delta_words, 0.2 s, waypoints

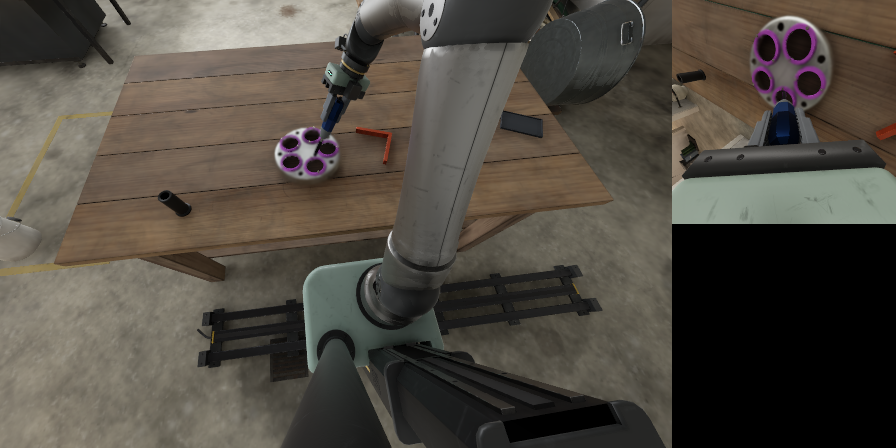R -14 455 531, -42 88 -22, 78 47 41, 33. Base. Camera 631, 0 92 40, 100 0 0

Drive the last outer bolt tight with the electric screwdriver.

R left 13 up 15 near 26 tipaway 4 tipright 8 close 10 B500500500
